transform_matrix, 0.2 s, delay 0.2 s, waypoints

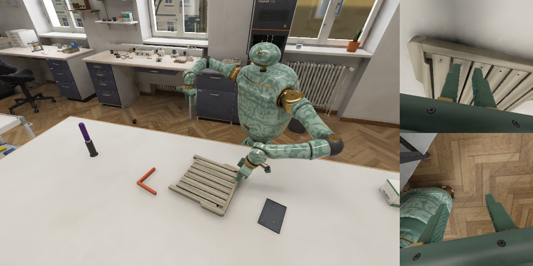R 412 -390 151, 0 0 -100, 17 -98 0, 58. L 488 336 73, 20 -28 -94, 84 54 1, 20. Base. Camera 977 821 823, -39 -71 -58, -88 47 0
right matrix: 0.985 0.174 -0.001 0.412 0.174 -0.985 0.005 -0.390 0.000 -0.005 -1.000 0.151; gripper: 0.058
left matrix: -0.507 0.840 0.195 0.488 0.791 0.543 -0.282 0.336 -0.342 0.012 -0.939 0.073; gripper: 0.020
base: 0.000 0.000 0.000

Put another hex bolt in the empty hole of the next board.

right matrix: 0.985 0.174 -0.001 0.411 0.174 -0.985 0.005 -0.390 0.000 -0.005 -1.000 0.151
left matrix: -0.510 0.860 -0.002 0.484 0.858 0.509 0.065 0.406 0.056 0.032 -0.998 0.080; gripper: 0.017
